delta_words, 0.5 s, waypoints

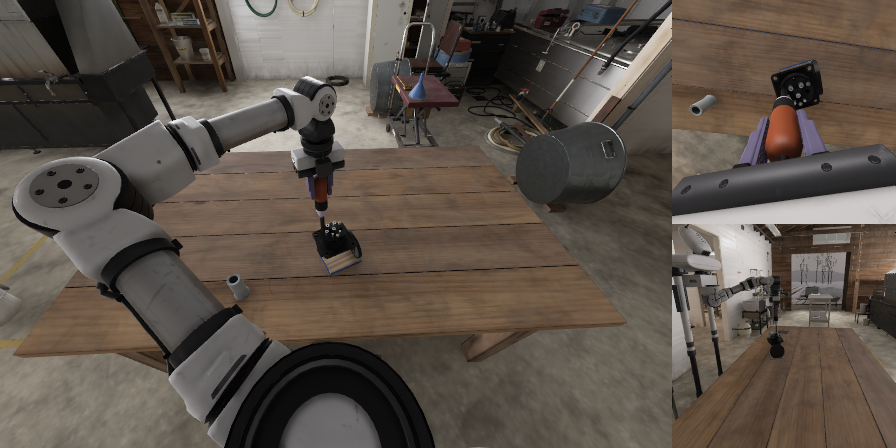R -40 402 471, 0 100 0, 92 0 39, 34. Base. Camera 1472, 0 74 67, 100 0 0

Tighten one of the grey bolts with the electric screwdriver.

R right 1 down 7 tipaway 0 close 34
